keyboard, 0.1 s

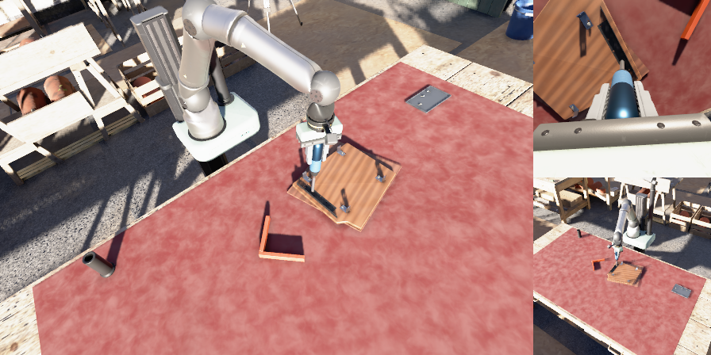R 50 630 565, -9 99 -4, -96 -10 -26, 32. Base. Camera 808, -11 77 62, 99 15 0

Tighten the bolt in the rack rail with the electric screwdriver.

> a1 x31
